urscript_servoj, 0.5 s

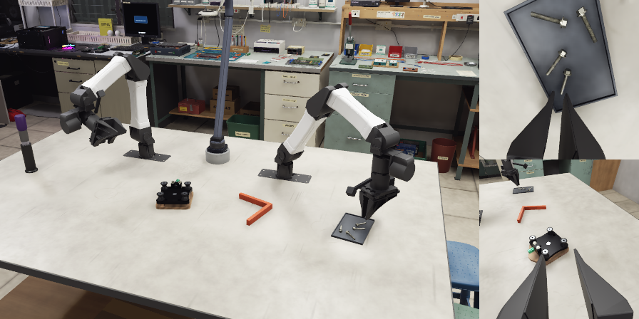R joints -22 -2 119 70 19 73, 340 -223 224, 31 89 -33, 95 -27 17, 37. L joints -57 33 80 65 90 81, 321 622 39, 1 2 -100, -67 -74 -2, 13. Camera 1578 656 777, -86 -30 -41, -33 94 -1
servoj([-0.3754, -0.0386, 2.0763, 1.2207, 0.3363, 1.2659]) # right
rq_move(128) # right
servoj([-0.9959, 0.5825, 1.3978, 1.1407, 1.5696, 1.4103]) # left
rq_move(211) # left

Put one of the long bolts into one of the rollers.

servoj([-0.9942, 0.6070, 1.4539, 1.0786, 1.5696, 1.4064]) # left
